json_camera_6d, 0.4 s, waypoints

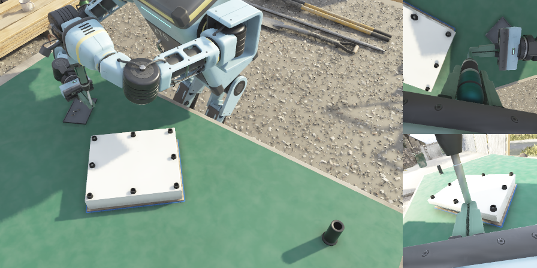R -405 -109 1301, 64 67 -37, -76 50 -42, 2. L -397 -195 1187, -1 65 76, -36 -71 60, 31. Base. Camera 1819, 0 -65 -76
{"right": {"position": [-0.405, -0.109, 1.301], "rotation": [0.104, -0.551, -0.828, -0.758, 0.495, -0.425], "gripper": 0.002}, "left": {"position": [-0.397, -0.195, 1.187], "rotation": [-0.933, 0.268, -0.241, -0.361, -0.712, 0.602], "gripper": 0.031}, "base": [0.000, 0.000, 0.000]}

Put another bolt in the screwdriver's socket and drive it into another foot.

{"right": {"position": [-0.405, -0.110, 1.299], "rotation": [0.100, -0.556, -0.825, -0.757, 0.496, -0.426], "gripper": 0.000}, "left": {"position": [-0.396, -0.198, 1.185], "rotation": [-0.933, 0.269, -0.239, -0.360, -0.713, 0.601], "gripper": 0.000}, "base": [0.000, 0.000, 0.000]}
